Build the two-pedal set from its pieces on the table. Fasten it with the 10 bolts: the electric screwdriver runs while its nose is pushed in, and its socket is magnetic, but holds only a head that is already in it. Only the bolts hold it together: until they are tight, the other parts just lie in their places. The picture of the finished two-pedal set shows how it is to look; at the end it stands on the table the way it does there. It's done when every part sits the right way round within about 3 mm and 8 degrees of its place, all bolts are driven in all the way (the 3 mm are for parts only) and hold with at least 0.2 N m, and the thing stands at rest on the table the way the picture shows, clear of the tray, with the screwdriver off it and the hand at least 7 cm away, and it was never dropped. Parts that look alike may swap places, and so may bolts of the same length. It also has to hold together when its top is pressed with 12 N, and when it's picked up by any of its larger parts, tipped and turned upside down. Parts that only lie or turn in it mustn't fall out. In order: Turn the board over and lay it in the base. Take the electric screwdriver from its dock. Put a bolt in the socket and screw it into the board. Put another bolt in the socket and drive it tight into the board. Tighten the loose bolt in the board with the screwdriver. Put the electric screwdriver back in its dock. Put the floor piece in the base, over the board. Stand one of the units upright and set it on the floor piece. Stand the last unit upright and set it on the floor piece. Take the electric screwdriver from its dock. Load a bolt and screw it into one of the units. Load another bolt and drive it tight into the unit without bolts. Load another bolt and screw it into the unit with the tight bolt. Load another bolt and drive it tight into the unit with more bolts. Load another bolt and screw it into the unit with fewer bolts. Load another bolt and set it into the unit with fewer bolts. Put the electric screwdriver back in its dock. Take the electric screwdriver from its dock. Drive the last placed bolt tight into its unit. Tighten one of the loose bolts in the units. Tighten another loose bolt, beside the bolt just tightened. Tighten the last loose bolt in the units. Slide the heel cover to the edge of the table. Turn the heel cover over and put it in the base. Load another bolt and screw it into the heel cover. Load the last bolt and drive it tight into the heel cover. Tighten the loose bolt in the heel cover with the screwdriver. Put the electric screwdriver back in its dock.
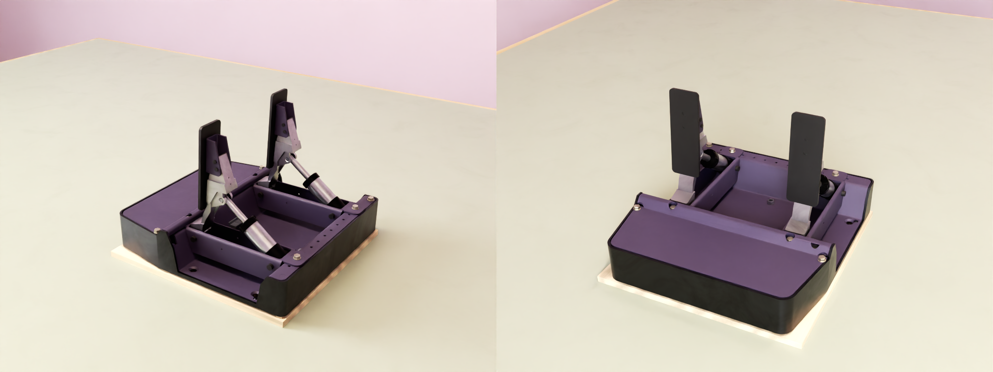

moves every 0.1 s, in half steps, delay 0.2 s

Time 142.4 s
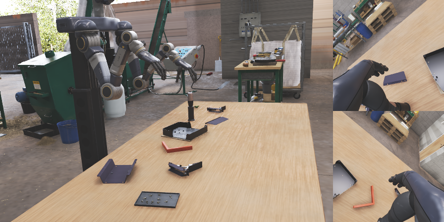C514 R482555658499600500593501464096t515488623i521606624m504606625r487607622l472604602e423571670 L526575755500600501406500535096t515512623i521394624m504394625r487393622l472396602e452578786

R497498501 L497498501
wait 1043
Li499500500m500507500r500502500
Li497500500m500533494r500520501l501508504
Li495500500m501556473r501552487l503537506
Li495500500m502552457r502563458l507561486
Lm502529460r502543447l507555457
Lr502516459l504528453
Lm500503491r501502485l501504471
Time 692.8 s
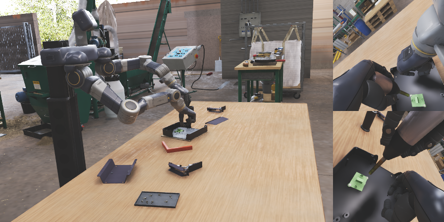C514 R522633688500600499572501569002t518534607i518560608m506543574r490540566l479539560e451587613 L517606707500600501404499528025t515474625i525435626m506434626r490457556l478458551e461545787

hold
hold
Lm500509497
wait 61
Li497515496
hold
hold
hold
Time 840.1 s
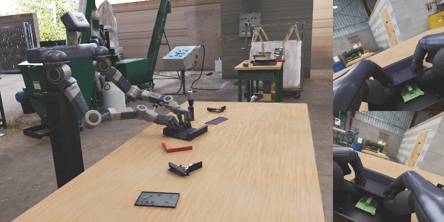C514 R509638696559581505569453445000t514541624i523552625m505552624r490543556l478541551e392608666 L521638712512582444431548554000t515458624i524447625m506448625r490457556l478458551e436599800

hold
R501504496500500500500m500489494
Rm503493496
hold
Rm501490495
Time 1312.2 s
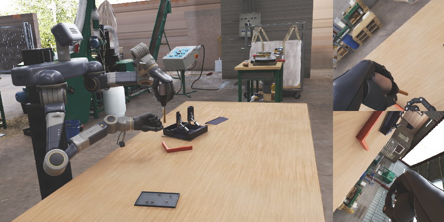C514 R490607604587510452548500588000t518541606i519552607m507544567r490542561l479540555e381621553 L493572604497600502408497538027t515475624i524432626m507432625r489457556l478458551e468555684

Rt501508496i501493496m499500500r500500499l500501499 L513502530
Rt501510494i502491495m500501498r500501498l500501498 L525510551
Rm500500497r500501497 L535516571e511520567
Rt501510494i502491495m500500497l500501498e502500501 L542518586
Rm500500497r500501497l500501498 L544520593
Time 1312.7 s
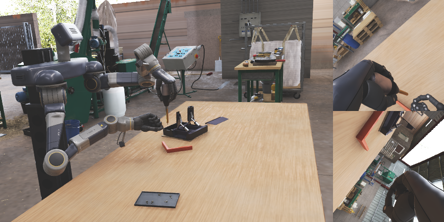C514 R490607604587510452548499588000t518542606i519552607m506544567r490542559l479541553e381621553 L497574611497600501408497538027t515475624i524432626m507432625r489457556l478458551e470557689

R498498499502502501500t501508495i502493496 L544522593501500498500e497530582
R498494495506506502500t501510494i502491495m500501498 L545518590
R497486484516518503500t501509495i501492496m500501500 L543518589
R498476470529532508500t500503497i498497497m500499505r500498504l501499503 L541516588e485524569
R497472459537542511500t501496500i499505500m500501507r500496506l501497505 L541516590m499509497
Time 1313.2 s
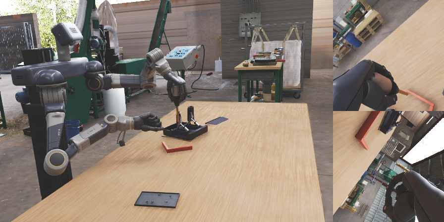C514 R490607603585513449551497586000t517542606i521551607m506545563r490543556l478542551e381621553 L510581636498600502408498538027t515475624i524432626m507432625r489457556l478458551e470564711

R495472454538544511500t501494500i499507500m500499509r500498505l500498505e551514541 L541520595500502500500
R495476452542546508500t501494501i499507501r500500503 L541520595
R499480453541546504500m500499504r500500502l500500502 L541518590e475522553
R500488451539546499500r500500502 L535518578
R499494449538548494500t500499500m500500502r500500502l500500502 L528520565499500497500
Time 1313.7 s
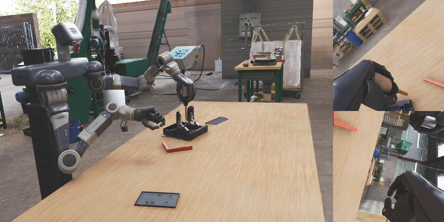C514 R489601589555544430583476550000t518536606i518558608m507544573r490541562l478539557e394626566 L523587664498600501408498539027t515475624i524432626m506433625r489457556l478458551e463573732

R499498449539548490500r500500502l500500502 L520526545
R498504451537548490500r500500502e532490511 L512536527e487520514
R498508451536548487500r500500502 L503542510
R496508450536550487500 L499540502
R496508450536550487500 L496528499
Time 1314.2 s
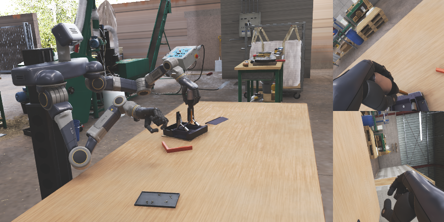C514 R489603575528567432591460498001t518535606i518559608m507544575r490540566l478539559e402624570 L528596675499600501408499539027t515474624i524432626m506433625r489457556l478458551e458579738

R498506451536548487500 L496512499
R496506450535548485500
R494510449531550483500
R494514449527550482500
R494518449526550479500e516490501
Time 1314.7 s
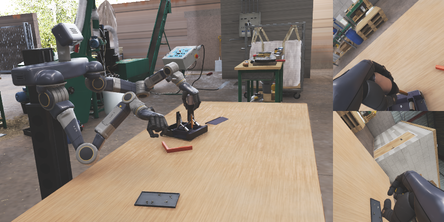C514 R488606562509586449572459444001t518535606i518559608m507544575r490540566l478539559e410622573 L528601675499600501408499539027t515474624i524432626m506433625r489457556l478458551e457582738

R494520449527552478500
R495520447524554479500
R496520450522552478500
R495520452522552478500
R492522449524554479500
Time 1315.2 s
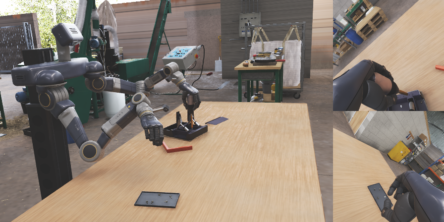C514 R487612549507594468527467409001t518535606i518559608m507544575r490540566l478539559e414619575 L528601675499600501408499539027t515474624i524432626m506433625r489457556l478458551e457582738

R490526448524556479500
R492532451522556478500
R495538452519556481500
R495544452516556484500
R495548452515556486500
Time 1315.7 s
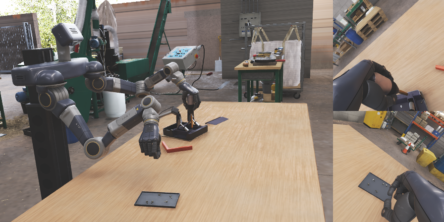C514 R486620537513598483477486404001t518535606i518559608m507544575r490540566l478539559e418616576 L528601675499600501408499539027t515474624i524432626m506433625r489457556l478458551e457582738

R494552451515556486500
R493556453515556488500
R491552459512552489500 Lt501479494
R490540467510540491500
R493524478506526494500 L497496501
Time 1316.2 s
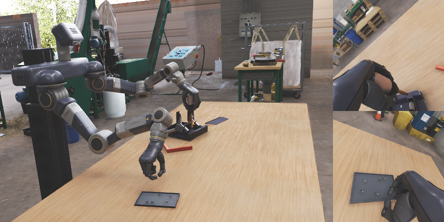C514 R485636523517598490427506432001t518535606i518559608m507544575r490540566l478539559e426608574 L528601675499600501408499539027t515474624i524432626m506433625r489457556l478458551e457582738

hold
hold
hold
L498496499
hold
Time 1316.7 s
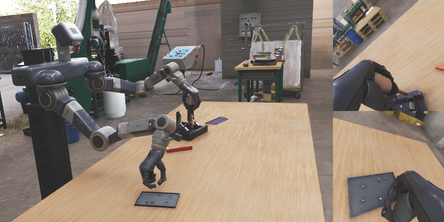C514 R485639521519598491420510441001t518535606i518559608m507544575r490540566l478539559e427605573 L528601675499600501408499539027t515474624i524432626m506432625r489457556l478458551e457582738

hold
hold
hold
hold
hold
hold
